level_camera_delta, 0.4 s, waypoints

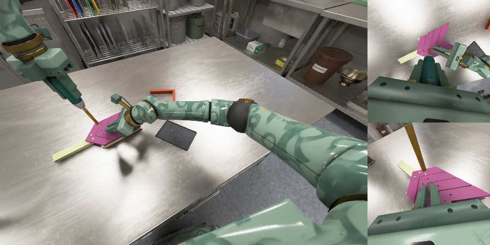R -289 451 325, -85 53 2, 3 0 100, 9. L -337 277 324, 7 100 0, 100 -7 -3, 30. Base. Head -18 52. Camera 498, 0 79 62, 100 0 0

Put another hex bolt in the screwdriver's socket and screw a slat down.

R497508499500500500501 L504516500500500508470 B500500500 E501500
